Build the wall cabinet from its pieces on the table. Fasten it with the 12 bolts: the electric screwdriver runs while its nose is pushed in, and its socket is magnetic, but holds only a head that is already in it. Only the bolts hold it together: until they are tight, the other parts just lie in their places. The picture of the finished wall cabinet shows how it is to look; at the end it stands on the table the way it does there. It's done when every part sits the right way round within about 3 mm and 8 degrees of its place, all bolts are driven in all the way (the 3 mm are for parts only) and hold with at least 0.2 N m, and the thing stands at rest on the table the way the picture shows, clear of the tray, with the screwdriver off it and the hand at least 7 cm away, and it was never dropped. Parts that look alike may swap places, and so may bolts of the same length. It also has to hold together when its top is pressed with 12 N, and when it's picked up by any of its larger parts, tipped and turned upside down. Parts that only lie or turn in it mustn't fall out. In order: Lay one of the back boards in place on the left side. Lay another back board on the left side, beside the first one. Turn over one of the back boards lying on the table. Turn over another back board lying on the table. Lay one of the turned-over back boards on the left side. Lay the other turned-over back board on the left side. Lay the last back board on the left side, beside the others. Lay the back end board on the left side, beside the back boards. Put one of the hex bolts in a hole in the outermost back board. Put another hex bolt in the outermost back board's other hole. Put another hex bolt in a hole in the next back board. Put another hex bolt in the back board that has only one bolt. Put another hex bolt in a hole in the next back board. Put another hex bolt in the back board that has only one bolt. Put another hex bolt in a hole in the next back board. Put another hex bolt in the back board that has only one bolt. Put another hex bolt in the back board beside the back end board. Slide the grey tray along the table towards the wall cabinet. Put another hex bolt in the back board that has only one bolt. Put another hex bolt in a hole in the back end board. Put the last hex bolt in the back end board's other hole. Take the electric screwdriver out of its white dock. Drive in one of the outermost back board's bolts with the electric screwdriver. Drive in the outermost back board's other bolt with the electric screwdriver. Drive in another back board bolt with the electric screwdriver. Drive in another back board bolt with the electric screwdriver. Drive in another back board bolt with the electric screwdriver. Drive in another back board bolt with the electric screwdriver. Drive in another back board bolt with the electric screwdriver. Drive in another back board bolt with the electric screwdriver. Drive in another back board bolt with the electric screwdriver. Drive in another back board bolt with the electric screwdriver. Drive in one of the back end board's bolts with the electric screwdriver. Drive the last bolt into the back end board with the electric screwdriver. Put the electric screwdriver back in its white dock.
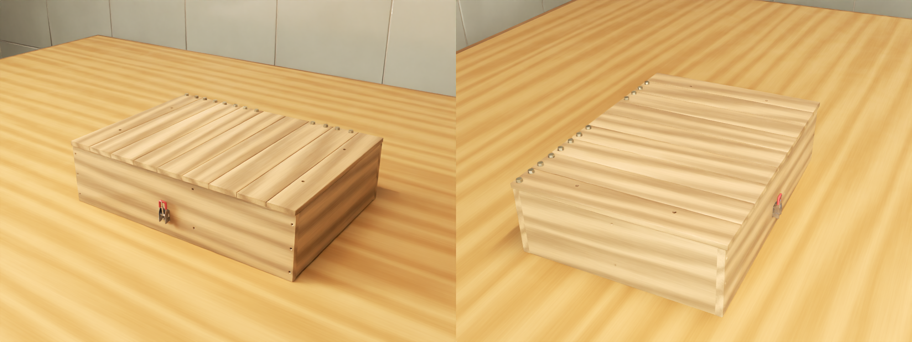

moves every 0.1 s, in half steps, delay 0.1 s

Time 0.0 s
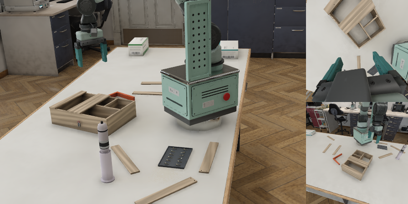C521 R434615664500600501586500551094e503514673

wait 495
Re497500516
Re495502532
Re494502537
Re494504537
Re494504537
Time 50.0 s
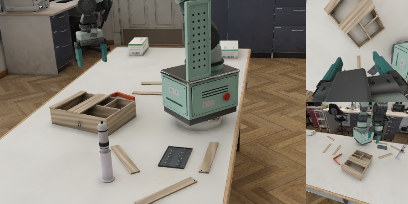C521 R434615664500600501586500551094e502514678

Re492506539
Re492508539
Re491510541
Re491512543
Re489514543
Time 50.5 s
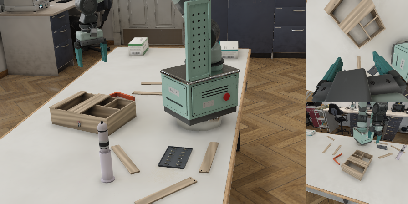C521 R434615664500600501586500551094e500516689

Re489516545
Re486520546
R500500500500500500460e486522548
R505504495500496500460e489516533
R510508486500490500460
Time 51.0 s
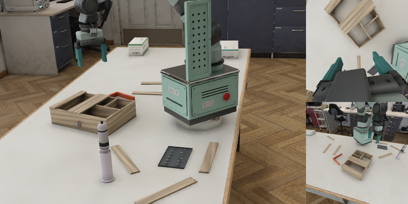C521 R433615664500600501586500551086e497521701

R523518471500482500471
R536526455500472500500
R549534439500460500500
R561542423500448500500e483508481
R572548423500446500500
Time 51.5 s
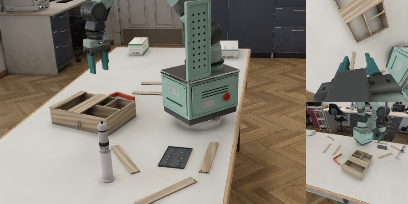C521 R441620654500600501574500568050e496521700

R577546426500448500500
R576542429500450500500
R574540431498450500500e475512467
R574542435498450498500
R577546440500448498500
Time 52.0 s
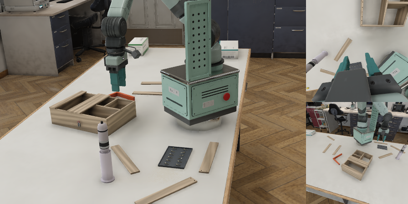C521 R460632635499600501534500594050e490523692

R585552439500446500500
R587552441498448500500e472522437
R590552444498446500500
R589548450500448500500e476528427
R584546455500450500500
